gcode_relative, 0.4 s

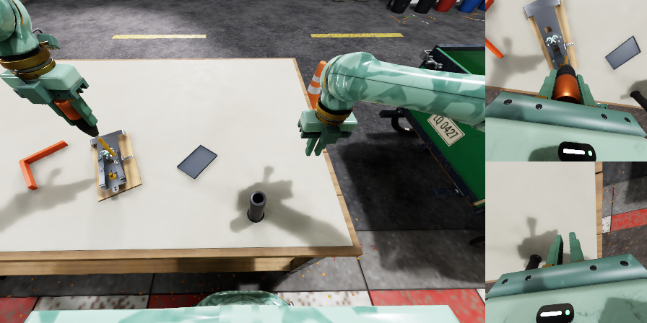R 493 -193 121, 0 0 -100, 1 -100 0, 14. L 515 370 216, 0 0 -100, -5 -100 0, 36. Base. Camera 172 0 524, 58 -1 -82, -1 -100 0

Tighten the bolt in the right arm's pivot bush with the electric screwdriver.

T2 G91 G1 X-4.2 Y0.7 Z-5.7 A0.0 B0.0 C0.0 S25.5
